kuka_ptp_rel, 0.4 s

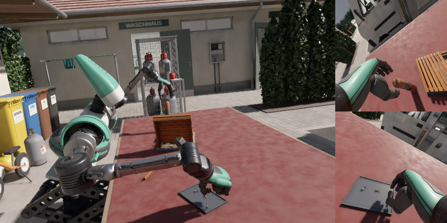R joints 76 89 -46 80 119 -69 -22, 555 -496 43, -8 30 -95, 97 25 0, 0, tips 18 36 107, 18 58 108, 6 43 74, -10 40 66, -22 39 59. L joints 132 74 -67 108 85 -98 37, 537 333 237, -1 0 -100, -100 -8 1, 55, tips 15 -12 124, 20 -81 125, 4 -82 125, -13 -82 121, -27 -83 109. Torso joints 63. Base. Camera 359 -1144 481, 12 97 -22, 99 -14 -9

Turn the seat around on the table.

R: GRIP(0.0)
L: PTP_REL {A1 0.27, A2 -0.62, A3 0.37, A4 -0.58, A5 0.01, A6 -0.65, A7 -0.04}
L: GRIP(54.3)
